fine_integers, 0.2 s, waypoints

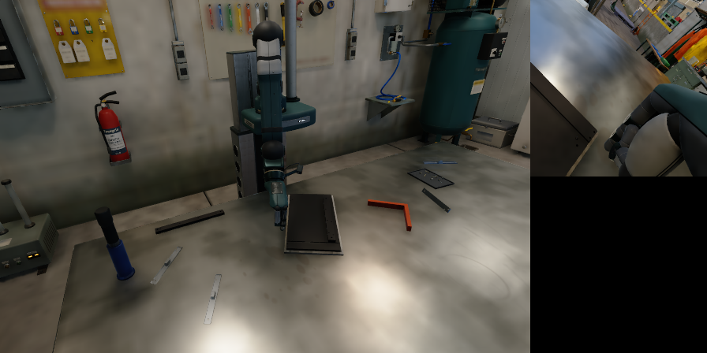R 592 -233 62, 13 -6 -99, 90 -42 14, 0, tips 21 44 80, 18 47 124, 6 44 74. Base. Camera 1212 -543 600, -81 35 -47, 42 91 -5
59221,-23272,6190,25444,16232,1122,0,2100,4412,8030,1771,4736,12444,628,4358,7416,0,0,0

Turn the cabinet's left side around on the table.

58470,-23075,4100,25516,16137,1116,0,2067,4402,8072,1716,4695,12455,627,4369,7351,3,0,2
